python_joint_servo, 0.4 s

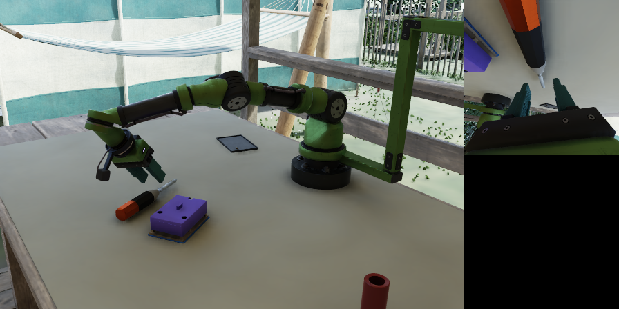R joints -2 72 -40 41 -33 134 73, 461 -143 61, -59 -13 -80, 48 -85 -22, 46. Camera 923 906 548, -53 -77 -35, -83 56 1
arm.servo_j([-0.036, 1.259, -0.698, 0.718, -0.570, 2.339, 1.267])
arm.gripper.move(0.046)

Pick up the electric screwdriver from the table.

arm.servo_j([-0.130, 1.267, -0.734, 0.681, -0.409, 2.149, 1.594])
arm.gripper.move(0.050)
